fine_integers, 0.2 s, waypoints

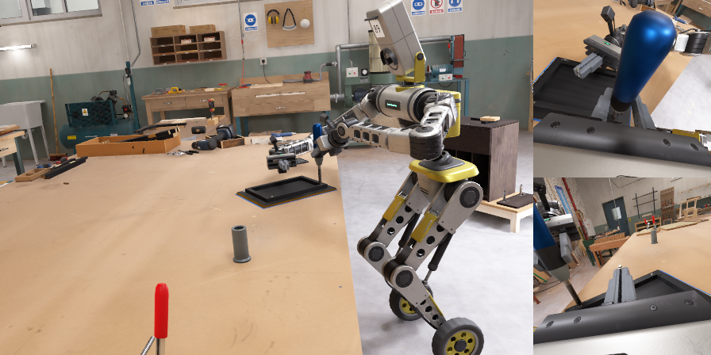R 531 -29 100, 8 100 0, 100 -8 0, 2. L 414 15 145, 25 -82 -52, -96 -29 0, 34. Base. Camera 937 1622 521, -19 -95 -26, -97 22 -8
53069,-2876,9952,-12718,-11723,-12675,220,41354,1485,14494,18695,-13831,10474,3438,0,0,0

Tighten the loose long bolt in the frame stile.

53058,-2881,9968,-12716,-11729,-12680,442,41294,1564,14295,18702,-13837,10471,2445,-5,-11,-2
